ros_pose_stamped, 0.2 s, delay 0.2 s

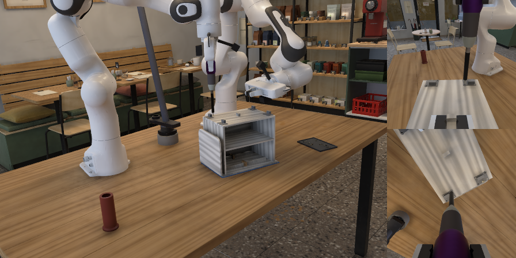R 368 -63 1152, 0 0 -100, 67 -75 0, 36. L 451 62 1038, -34 -93 -16, -94 34 0, 10. Camera 1325 -1063 1343, -70 65 -30, 69 72 -6
right_pose: {position: {x: 0.3681, y: -0.0631, z: 1.1519}, orientation: {x: -0.934, y: -0.356, z: -0.002, w: 0.002}}
right_gripper: {position: 0.0365}
left_pose: {position: {x: 0.4513, y: 0.0625, z: 1.0375}, orientation: {x: 0.437, y: -0.625, z: 0.370, w: 0.530}}
left_gripper: {position: 0.0098}

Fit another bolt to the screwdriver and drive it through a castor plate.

right_pose: {position: {x: 0.3678, y: -0.0642, z: 1.1459}, orientation: {x: -0.934, y: -0.356, z: -0.002, w: 0.002}}
right_gripper: {position: 0.0267}
left_pose: {position: {x: 0.4513, y: 0.0625, z: 1.0376}, orientation: {x: 0.437, y: -0.625, z: 0.371, w: 0.530}}
left_gripper: {position: 0.0099}
